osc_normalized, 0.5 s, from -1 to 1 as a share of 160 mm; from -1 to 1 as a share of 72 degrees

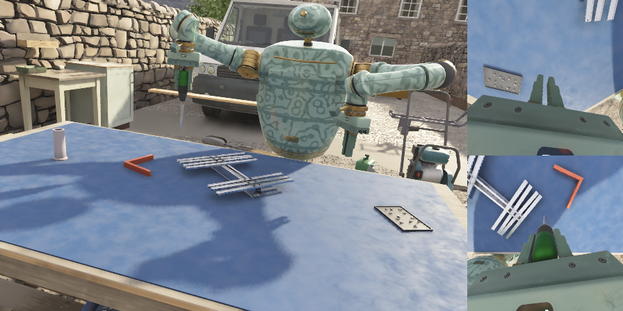R 481 -361 295, 0 0 -100, 31 -95 0, 34. L 480 231 162, 0 0 -100, -82 -57 0, 10. Base. Camera 1591 231 457, -90 -31 -31, -35 93 9

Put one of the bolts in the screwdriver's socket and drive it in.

[0.000, 0.000, 0.000, 0.000, 0.000, 0.000, 0.55, 0.161, 0.360, -0.185, 0.000, 0.002, -0.011, 0.82, 0.000, 0.000, 0.000]
